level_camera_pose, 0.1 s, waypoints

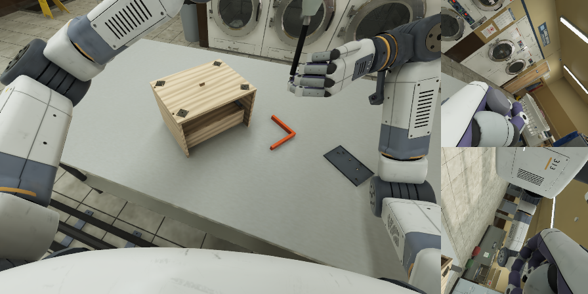R 136 218 325, -84 32 43, -48 -7 -88, 0, tips 18 41 106, 19 54 108, 6 45 63, -10 43 57, -22 41 52. L 191 16 304, 82 -10 -57, -57 -1 -82, 0, tips 35 -65 102, 20 -39 67, 5 -38 67, -9 -33 63, -22 -31 60. Base. Camera 583, 0 81 58, 100 0 0
R534555331416532543452493412000t500500500i500500500m500500500r500500500l500500500 L548504326582490443443499418000t500500500i500500500m500500500r500500500l500500500 B500500500

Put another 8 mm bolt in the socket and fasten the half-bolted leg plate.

R534554331416532543452493412000t500503498i500497498m500499501r500499500l501498501 L548504326582491443443499418000t500497498i501493489m500493489r499489491l500492488
